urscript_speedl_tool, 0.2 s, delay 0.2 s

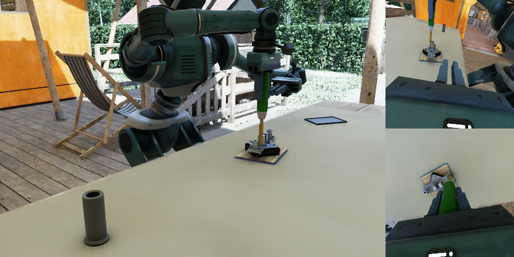R 199 176 1001, 0 100 0, -67 0 -74, 32. L 312 222 1329, -63 18 -75, -77 0 64, 11. Base. Camera 379, 0 26 96, 100 1 0

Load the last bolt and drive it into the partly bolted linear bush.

speedl(in_tool([0.004, 0.015, 0.001, 0.00, 0.00, 0.00]), a=5) # right
rq_move(255) # right
speedl(in_tool([0.000, 0.000, 0.000, 0.00, 0.00, 0.00]), a=5) # left
rq_move(230) # left
set_base([0.000, 0.000, 0.00])
